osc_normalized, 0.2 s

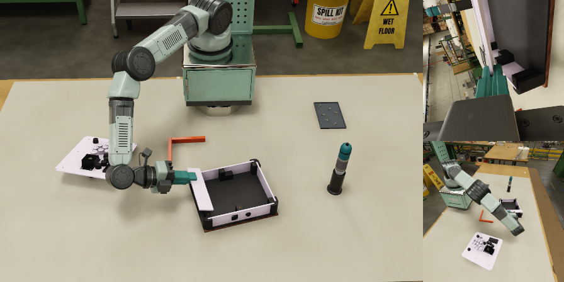R 478 -97 91, -23 92 -33, 8 -32 -95, 3. Camera 1419 -57 1168, -71 2 -70, 2 100 0

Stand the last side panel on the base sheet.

[-0.006, 0.007, 0.063, -0.336, -0.079, -0.003, 1.00]
